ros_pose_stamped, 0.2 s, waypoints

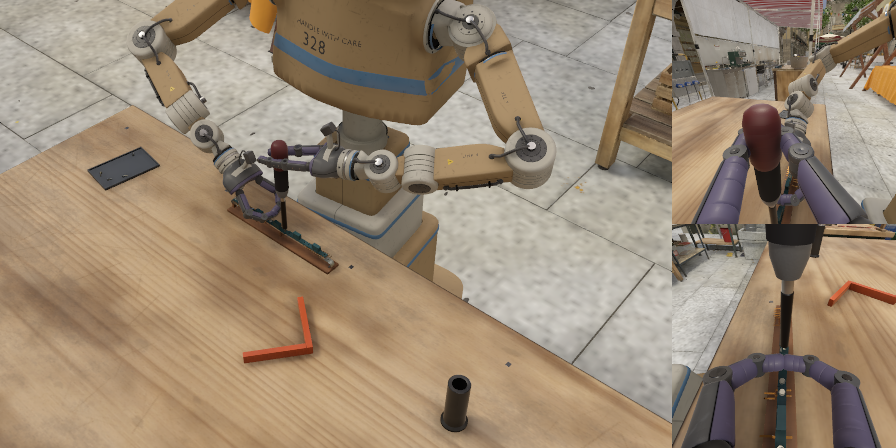R 379 16 55, 12 86 -50, 99 -14 0, 0, tips 0 -6 130, 0 4 130. L 364 25 228, 14 -99 -10, -99 -14 1, 10, tips 0 -9 150, 0 -36 157. Base. Camera 1352 844 1178, -61 -42 -67, -56 83 -1
right_pose: {position: {x: 0.3785, y: 0.0163, z: 0.0550}, orientation: {x: -0.655, y: -0.568, z: -0.377, w: 0.326}}
right_gripper: {position: 0.0000}
right_thumb: {thumb_x: 0.0000, thumb_y: -0.0058, thumb_z: 0.1296}
right_index: {index_x: 0.0000, index_y: 0.0043, index_z: 0.1299}
left_pose: {position: {x: 0.3644, y: 0.0251, z: 0.2284}, orientation: {x: 0.563, y: -0.484, z: 0.504, w: 0.443}}
left_gripper: {position: 0.0105}
left_thumb: {thumb_x: 0.0000, thumb_y: -0.0092, thumb_z: 0.1496}
left_index: {index_x: 0.0000, index_y: -0.0363, index_z: 0.1570}
base: {forward: 0.0000, left: 0.0000, turn_left: 0.000}

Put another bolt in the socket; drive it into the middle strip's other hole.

right_pose: {position: {x: 0.3786, y: 0.0164, z: 0.0550}, orientation: {x: -0.655, y: -0.568, z: -0.377, w: 0.326}}
right_thumb: {thumb_x: 0.0000, thumb_y: -0.0038, thumb_z: 0.1285}
right_index: {index_x: 0.0000, index_y: 0.0004, index_z: 0.1277}
left_pose: {position: {x: 0.3647, y: 0.0251, z: 0.2321}, orientation: {x: 0.563, y: -0.483, z: 0.503, w: 0.444}}
left_gripper: {position: 0.0000}
left_thumb: {thumb_x: 0.0100, thumb_y: -0.0582, thumb_z: 0.1066}
left_index: {index_x: -0.0100, index_y: 0.0237, index_z: 0.1410}
